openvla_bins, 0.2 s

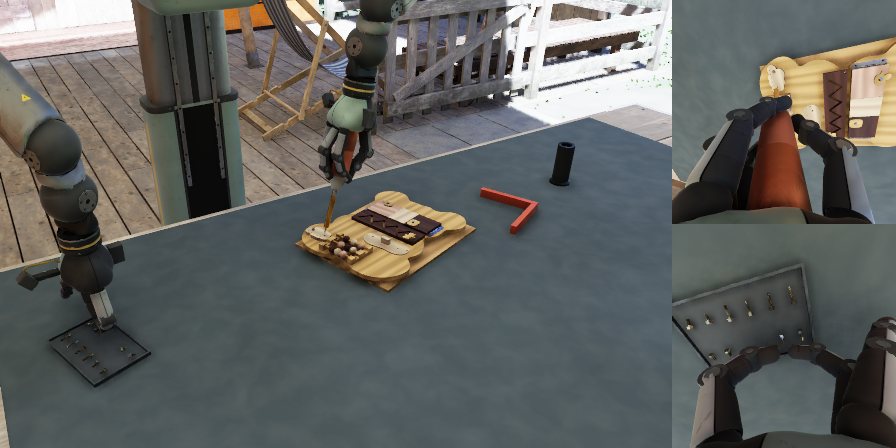R -384 159 981, -2 85 52, -62 -42 67, 8, tips 0 -14 129, 23 98 133, 0 12 131, -23 103 129. L 14 -102 1156, -17 91 38, 84 -7 54, 27, tips 0 16 144, 23 0 146, 0 -29 147, -23 -2 146. Base. Camera 644, 0 -87 -50

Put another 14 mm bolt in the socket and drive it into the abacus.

128 128 128 128 128 128 16 128 128 128 128 128 128 128 128 128 128 128 128 128 130 129 128 128 128 24 128 128 128 128 128 128 128 128 128 128 128 128 128 128 128
